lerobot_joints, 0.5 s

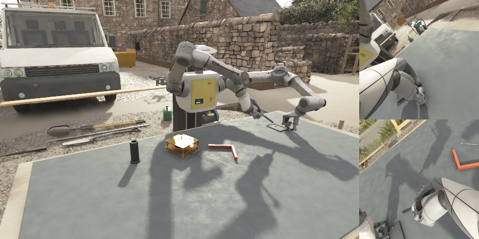R joints 122 43 -108 105 -92 39 -20, 585 88 150, 14 81 -57, 63 -52 -58, 21, tips 16 32 133, 27 69 134, 8 70 134, -11 46 61. L joints 94 53 -116 58 -53 103 6, 613 345 4, 0 0 -100, 99 -11 0, 0, tips 18 -38 123, 19 -64 124, 7 -46 80, -11 -44 71. Torso joints 505. Base. Camera 1468 -893 549, -84 43 -33, 46 89 -1
{"right_j1.pos": 122.3, "right_j2.pos": 43.0, "right_j3.pos": -107.9, "right_j4.pos": 104.5, "right_j5.pos": -91.6, "right_j6.pos": 38.9, "right_j7.pos": -19.7, "right_grip.pos": 21, "right_thumb_x.pos": 15.6, "right_thumb_y.pos": 31.8, "right_thumb_z.pos": 133.0, "right_index_x.pos": 26.6, "right_index_y.pos": 69.0, "right_index_z.pos": 134.1, "right_middle_x.pos": 7.7, "right_middle_y.pos": 69.8, "right_middle_z.pos": 134.5, "right_ring_x.pos": -11.0, "right_ring_y.pos": 46.3, "right_ring_z.pos": 60.6, "left_j1.pos": 93.9, "left_j2.pos": 53.1, "left_j3.pos": -116.2, "left_j4.pos": 58.4, "left_j5.pos": -52.6, "left_j6.pos": 103.2, "left_j7.pos": 6.3, "left_grip.pos": 0, "left_thumb_x.pos": 17.6, "left_thumb_y.pos": -38.4, "left_thumb_z.pos": 122.6, "left_index_x.pos": 18.7, "left_index_y.pos": -63.7, "left_index_z.pos": 123.6, "left_middle_x.pos": 6.7, "left_middle_y.pos": -46.5, "left_middle_z.pos": 80.1, "left_ring_x.pos": -10.8, "left_ring_y.pos": -43.6, "left_ring_z.pos": 71.2, "t1.pos": 504.6, "forward.pos": 0.0, "left.pos": 0.0, "turn_left.pos": 0.0}

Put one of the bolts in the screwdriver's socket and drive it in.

{"right_j1.pos": 111.2, "right_j2.pos": 32.3, "right_j3.pos": -99.3, "right_j4.pos": 111.3, "right_j5.pos": -132.3, "right_j6.pos": 43.0, "right_j7.pos": 22.3, "right_grip.pos": 6, "right_thumb_x.pos": 5.6, "right_thumb_y.pos": 54.8, "right_thumb_z.pos": 125.0, "right_index_x.pos": 24.3, "right_index_y.pos": 60.0, "right_index_z.pos": 131.7, "right_middle_x.pos": 7.4, "right_middle_y.pos": 61.5, "right_middle_z.pos": 131.4, "right_ring_x.pos": -10.8, "right_ring_y.pos": 46.3, "right_ring_z.pos": 61.1, "left_j1.pos": 93.9, "left_j2.pos": 53.1, "left_j3.pos": -116.2, "left_j4.pos": 58.4, "left_j5.pos": -52.5, "left_j6.pos": 103.2, "left_j7.pos": 6.3, "left_grip.pos": 1, "left_thumb_x.pos": 17.6, "left_thumb_y.pos": -38.4, "left_thumb_z.pos": 122.6, "left_index_x.pos": 18.7, "left_index_y.pos": -63.2, "left_index_z.pos": 123.4, "left_middle_x.pos": 6.5, "left_middle_y.pos": -46.8, "left_middle_z.pos": 80.5, "left_ring_x.pos": -10.8, "left_ring_y.pos": -43.6, "left_ring_z.pos": 71.3, "t1.pos": 504.6, "forward.pos": 0.1, "left.pos": 0.2, "turn_left.pos": 0.0}
